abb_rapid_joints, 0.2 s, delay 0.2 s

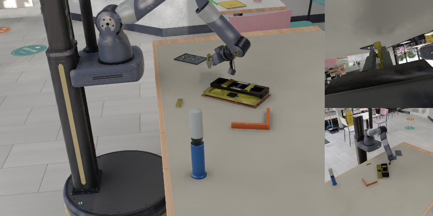R joints 11 72 67 39 88 25, 487 59 55, -44 72 -54, -83 -55 -5, 19. Torso joints 513. Base. Camera 230 -1797 763, 1 90 -44, 100 -5 -8
MoveAbsJ [11.1,72.0,67.1,38.7,88.3,25.1], vmax, fine, tool0;
g_MoveTo 18.9;
Set_torso [513.1];
Set_base [0.0,0.0,0.0];

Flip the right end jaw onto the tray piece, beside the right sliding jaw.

MoveAbsJ [13.6,68.0,60.9,27.7,88.4,6.4], vmax, fine, tool0;
g_MoveTo 0.0;
